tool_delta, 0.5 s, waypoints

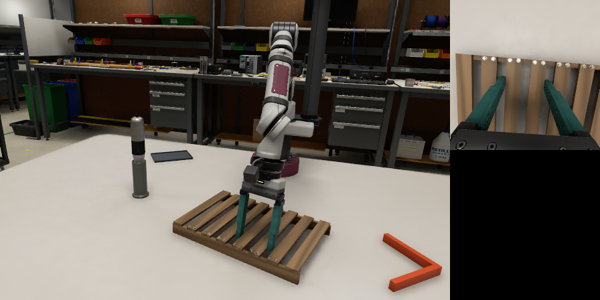R 76 392 606, -11 98 -17, -84 0 55, 64. Camera 428, 1 31 95, 100 -3 0

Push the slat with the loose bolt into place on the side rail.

R499500500500500500498
